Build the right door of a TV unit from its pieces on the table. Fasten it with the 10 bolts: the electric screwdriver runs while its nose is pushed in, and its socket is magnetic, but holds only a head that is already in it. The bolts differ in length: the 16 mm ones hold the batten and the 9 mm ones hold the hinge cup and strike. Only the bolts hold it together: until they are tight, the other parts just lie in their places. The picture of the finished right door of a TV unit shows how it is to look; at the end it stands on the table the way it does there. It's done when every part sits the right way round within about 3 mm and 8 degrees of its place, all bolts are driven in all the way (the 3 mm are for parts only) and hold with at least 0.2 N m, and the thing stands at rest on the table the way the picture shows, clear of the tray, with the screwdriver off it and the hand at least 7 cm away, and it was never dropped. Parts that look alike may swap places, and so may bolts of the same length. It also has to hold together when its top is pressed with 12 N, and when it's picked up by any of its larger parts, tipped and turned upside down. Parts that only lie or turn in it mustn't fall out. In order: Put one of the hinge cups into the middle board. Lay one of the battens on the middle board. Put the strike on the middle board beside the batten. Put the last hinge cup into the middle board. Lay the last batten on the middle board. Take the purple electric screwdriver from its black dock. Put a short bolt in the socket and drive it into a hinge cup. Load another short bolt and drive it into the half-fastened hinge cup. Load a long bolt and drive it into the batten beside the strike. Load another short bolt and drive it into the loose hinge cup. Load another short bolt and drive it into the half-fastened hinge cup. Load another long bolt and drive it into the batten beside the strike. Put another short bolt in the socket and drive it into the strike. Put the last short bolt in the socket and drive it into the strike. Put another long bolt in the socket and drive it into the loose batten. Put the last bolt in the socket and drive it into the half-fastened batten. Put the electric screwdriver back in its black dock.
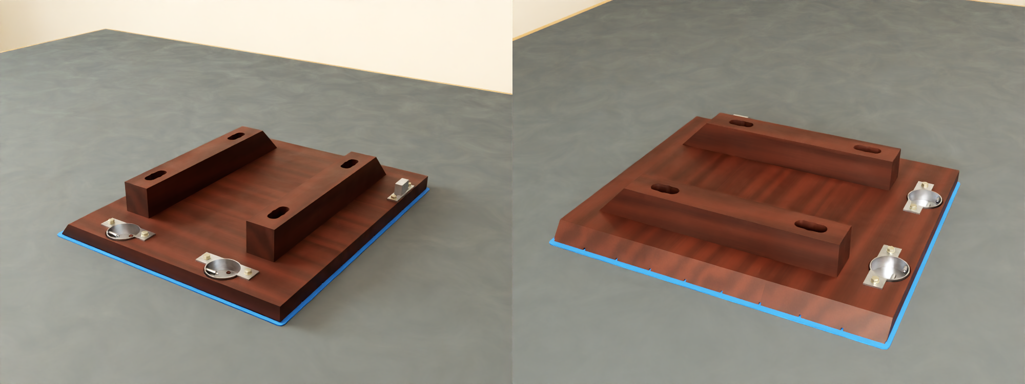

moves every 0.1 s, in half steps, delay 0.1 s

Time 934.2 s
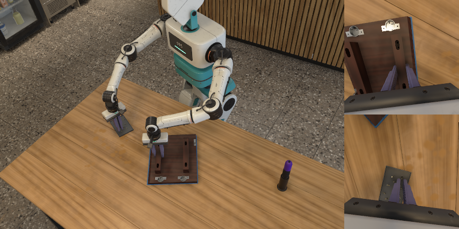C547 R385864563500600499421499439010e409778632 L445863510500600501400500503029e519780512

L499504498
L499504498
L499506496
hold
L501504496
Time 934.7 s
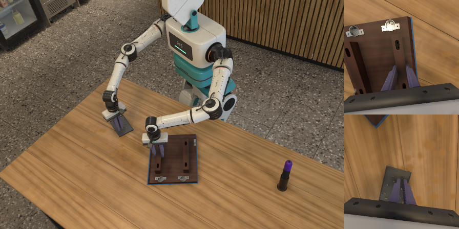C547 R385864563500600499421499439010e409778632 L445864510500600501400500502029e518780512

L500506498
hold
L500506500
hold
L500504500
L498504501
hold
L498502500
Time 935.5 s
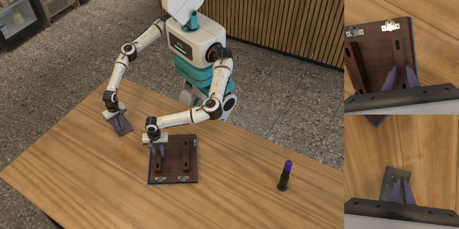C547 R385864563500600499421499439010e409778632 L445864510500600500400500503029e518780512

hold
hold
L500504500
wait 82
L500504500502500500514
L500504500502500500512
hold
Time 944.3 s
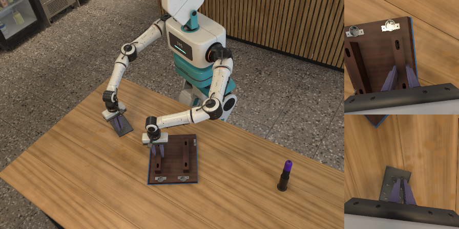C547 R385864563500600499421499439010e409778632 L445864510500600500400500503029e518780512

hold
hold
hold
hold
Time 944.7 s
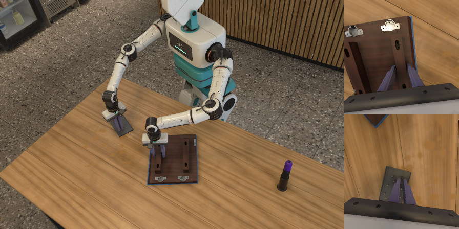C547 R385864563500600499421499439010e409778632 L445864510500600501400500503041e518780512

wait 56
L500492500
L500478500
L500462502
L500446502
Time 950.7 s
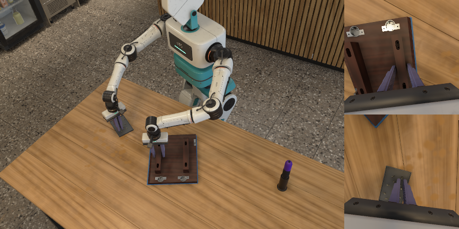C547 R385864563500600499421499439010e409778632 L445861510500600501400500503041e519778512

L500438500
L500440500
L499448498
L498458500
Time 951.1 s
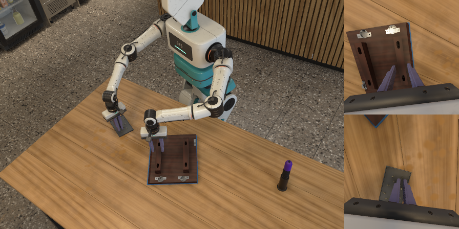C547 R385864563500600499421499439010e409778632 L445849510499600501400499502041e520774511

L500472500
hold
hold
hold
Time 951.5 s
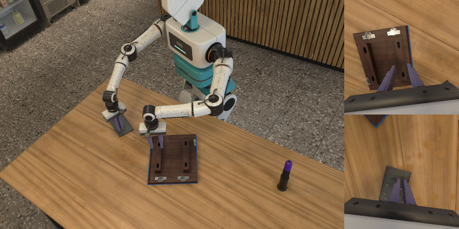C547 R385864563500600499421499439010e409778632 L445843510500600501400500502041e520772511

hold
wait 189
R500502500 L504498499500498500504
R500508500 L522494493500496500500
R502514500 L545490484500492500509
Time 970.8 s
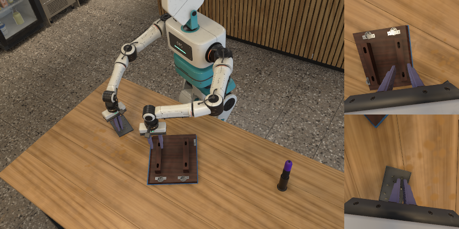C547 R385864563500600499421499439010e409778632 L445843510500600501400500502041e521772511

R502514500 L568488473500486500500
R500512500500502500497 L584486469500482500500
R500508500 L590482466500480500500
R500504498500500500504 L593478465500480498500
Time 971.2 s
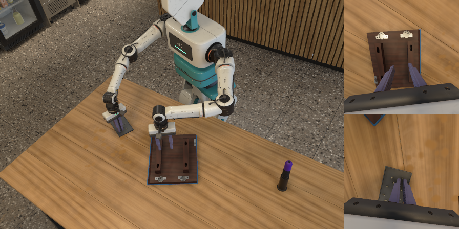C547 R385867563500600499421499439010e410780631 L459840505499600501400499492050e535770508

L593478465500480498500
L593478465500480498500
L595478465500480498500
L594480467500480498500
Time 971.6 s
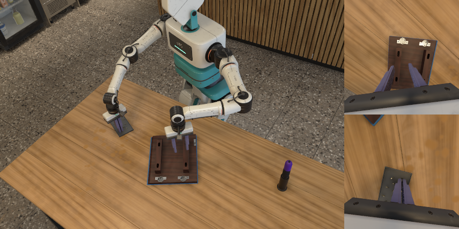C547 R385868563500600499421499439004e411780631 L480836498499600500403499477050e554768510

L590482468500480498500
L588484468500480498500
L590486470500480500500
L591484471500480500500
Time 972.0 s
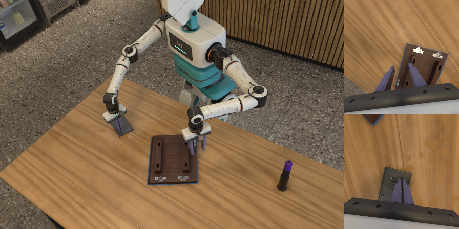C547 R385868563500600499421499439004e411780631 L500831491500600500407500462050e571767515

R502500499 L592482469500480498500
R505500495 L589482464500480498500
L589482464500480498500
R500502498 L589480464500480498500
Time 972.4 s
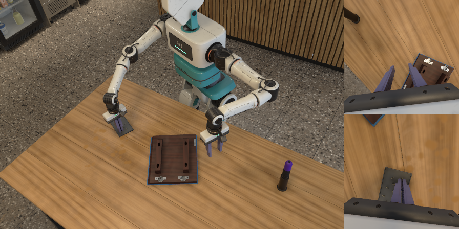C547 R386868562500600499421499439004e411780630 L520828484499600500414500448050e584766523

L589476464499478498500e533506526
L589476464498478500500
L593480465500480500500
L595482463500480498500
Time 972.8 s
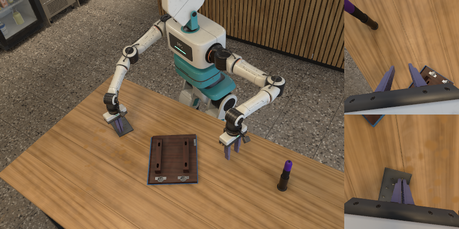C547 R386868562500600499421499439004e411781630 L540823476500600500424500435050e592766529

L595484465499480498500e517504516
Re503496497 L594482469499480498500
L594480469500480498500e508502508
L592480467498480500500
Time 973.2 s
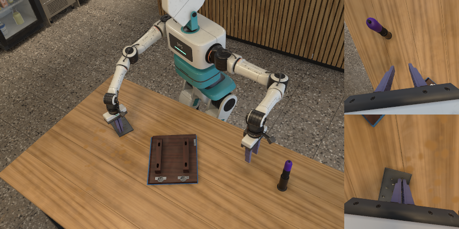C547 R386868562500600499421499439004e411781630 L561819469500600500435500424050e596766533

L590480468498480500500
L588478468499480498500
L588480468499482498500
L586484469499482498500
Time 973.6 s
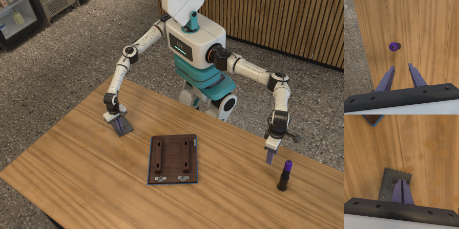C547 R386868562500600499421499439004e411781630 L584813461499600500449500414050e595766532

L568488473499486498500
L546490478499490498500
L522496487
L505500495
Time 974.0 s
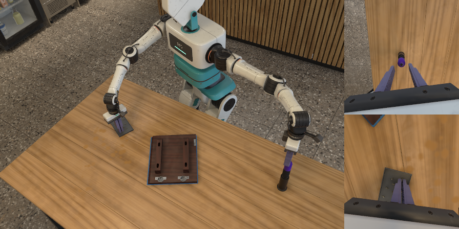C547 R386868562500600499421499439004e411781630 L597811457499600500457499410050e591765528

hold
hold
hold
hold
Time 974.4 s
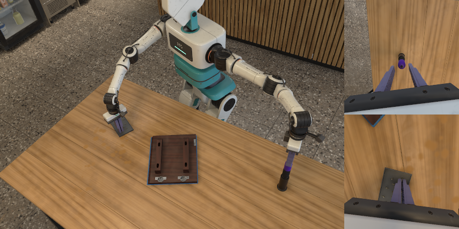C547 R386868562500600499421499439004e411781630 L597811456500600499457499409050e590765528

hold
R500500500500500500497
hold
hold
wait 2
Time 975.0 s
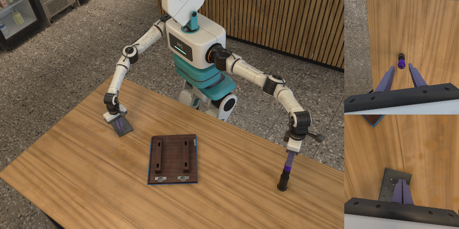C547 R386868562500600499421499439002e411781630 L597811456500600499458499409050e590765528

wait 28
R500496500 L500502500
R502478500 L498516500502500500500
R503462503499500498500 L499532498501500502500
R510456517490498489500 L499544498
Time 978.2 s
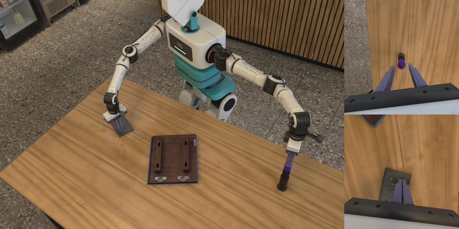C547 R386864562500600499421499439002e409778632 L597813456500600500457500410050e590765528

R519456533480498483500 L500550502
R529460550469498474500 L499554504
R540468565463498464500 L502558500
R546472573458498461500 L503562497
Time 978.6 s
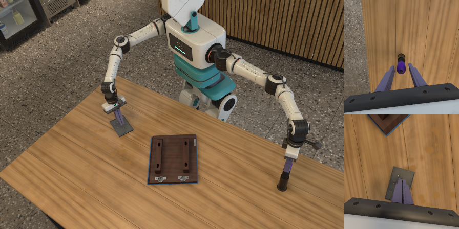C547 R389856569511598485421499438002e397773650 L597823456500600500457500410050e593765530

R548472573454496460500 L500564498
R550468574454496460500 L500560500
R549466571456496461500 L501550502
R546464573456496461500 L501532502
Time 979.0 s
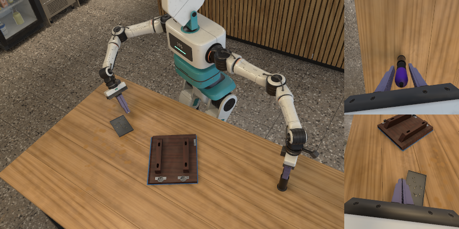C547 R401848587541578452423501436002e392783694 L597839456499600500457500409050e593766530

R543464576454496460500 L500512500
R541462578452498462500
R541460576454498462500
R542464566457498465500
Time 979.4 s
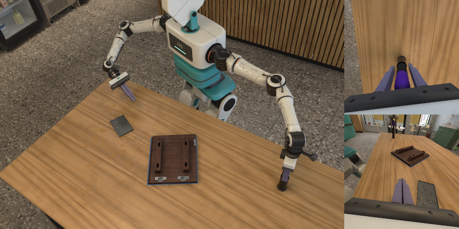C547 R408841602558548434424501435002e398789712 L597841456499600500457500410050e593766530

R545468550460498468500e531516541
R542480522471500476500 Le501506502
R533498492 L500500500500500500492
R521506480
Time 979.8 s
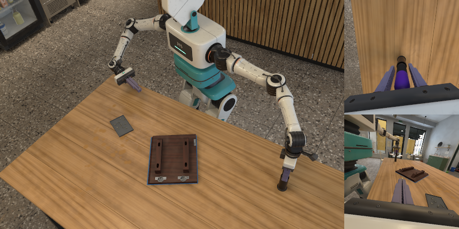C547 R418835613565514425425500434002e405794722 L597842456499600500457499410050e593767530

hold
hold
L500500500500500500492
L500502500500500500492
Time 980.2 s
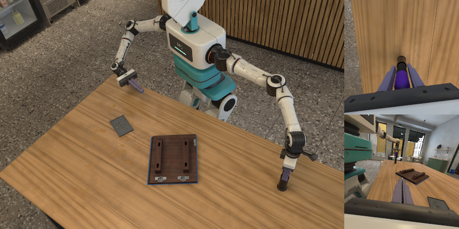C547 R420835610565513425425500434002e405795722 L597841456499600500457500410042e593767530

L500502500500500500492
L500500500500500500492
hold
hold
L500500500500500500492
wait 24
L500498500
L502480500
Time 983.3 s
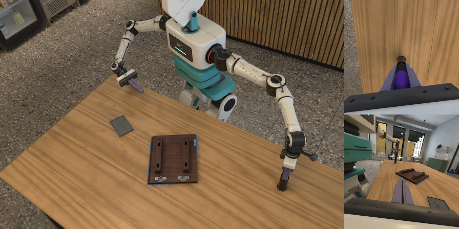C547 R420835610565514425425500434002e405795722 L597841456499600500457499410032e593767530

L502458500
L498430500
L495410497
L495400495500500498500
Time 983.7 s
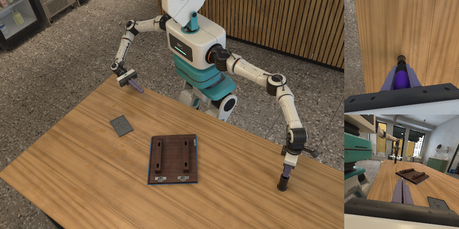C547 R420835610565514425425500434002e405795722 L597830456499600500457499410032e593766530

L493398496
L475420519500508500500
L454450544500516500500e535500533
L437474563500522500500
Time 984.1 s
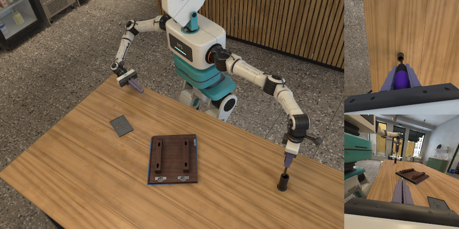C547 R420836610565514425425500434002e405795722 L594812457499600500455499410032e592764529

L423492572500524502500e548482555
Re499496496 L418498577502526500500e540464555
L420496577503526503500e528458546
L420494573503526503500
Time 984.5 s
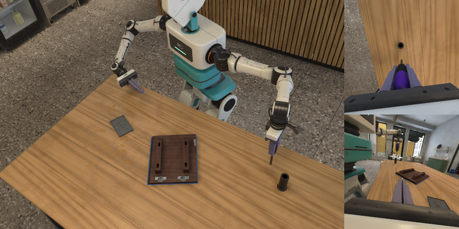C547 R420835610565513425425500434002e405794721 L577809473501600498438499421032e603758543

L421492571501526502500e513480524
L421492569501526502500e509474521
L423494572503524503500
L419494571503524503500
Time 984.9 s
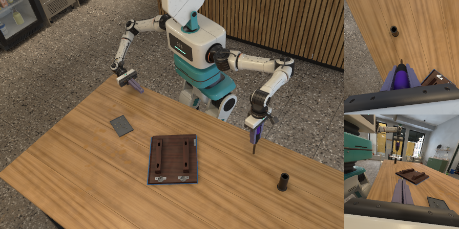C547 R420835610565514425425500434002e405794721 L563807486500600498426499433032e605755547

L414494568501526502500
L416496568502526500500
L419496569502526500500
L421494571501526502500
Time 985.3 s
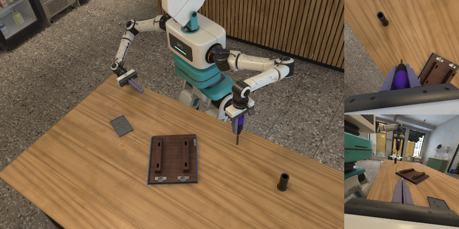C547 R420835610565514425425500434002e405794721 L545806501500600499415500448032e604754545

L422492574503526503500
L425492572504526501500e462524445
L426494568502526500500
L424494568502524500500
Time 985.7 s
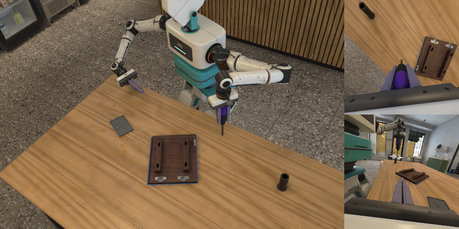C547 R420835610565514425425500434002e405794721 L528805516500600499406500465032e598758536

L421492569502524500500
L421492569502526500500
L425494570502526500500
L425494570502526500500e378524444
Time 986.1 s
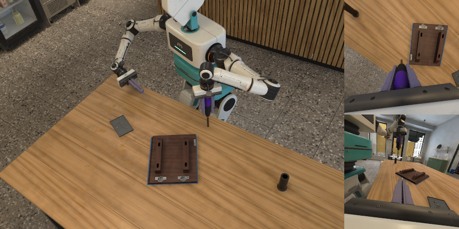C547 R420835610565514425425500434002e405794721 L511803531500600499401500484032e580766520

Re498500500 L425494570502526500500e378502458
L423494570502524500500e381484471
Re500506502 L424492568502524500500e387470483
L421494569501526502500e396452495
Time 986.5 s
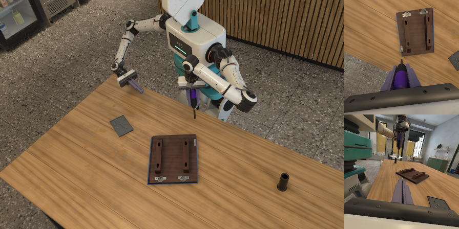C547 R420836610565513425425500434002e405793721 L495802546500600499400500503031e552768509

L421500571501526502500e402446505
L421498571501524502500e406436514
L421498569501524502500e408442525
L421494569501526502500
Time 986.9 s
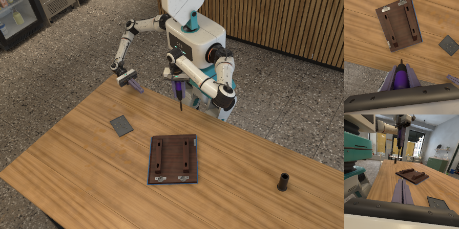C547 R420835610565513425425500434002e405793721 L478802561500600499402500522031e528756510

L421492569502526500500e400476540
L419492569501524502500
L419494569501524502500
L421496569501526502500
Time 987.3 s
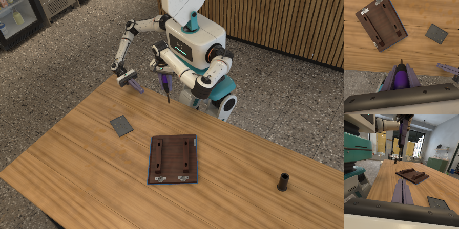C547 R420835610565514425425500434002e405794721 L458800578500600499409500542031e500749521

L422494568501526502500
L422492566501524502500
L420492565502524500500
L422492566501526502500
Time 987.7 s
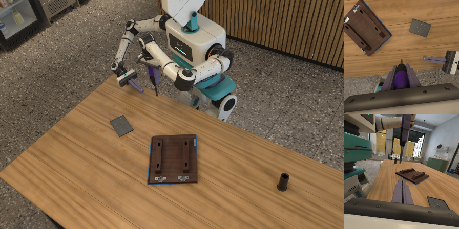C547 R420835610565514425425500434002e405794721 L443800591500600499418501557031e487748532

L424494566501526502500
L427494565501524502500
L428496559501522502500e463484577
L444510534501516502500e481480553
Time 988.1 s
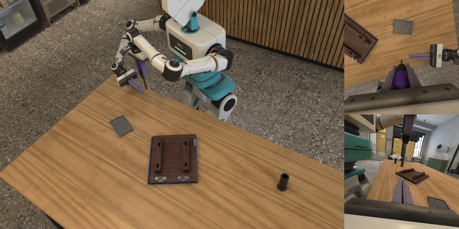C547 R420835610565514425425500434002e405794721 L427798605501600499430501571031e474747549

L464528506501508502500
L481524493
L493508494502502500500
hold
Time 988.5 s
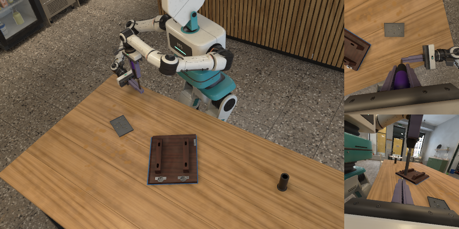C547 R420836610565514425425500434002e405794721 L419803609500600500436500577031e471746557

hold
hold
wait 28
L502500500
L507508504
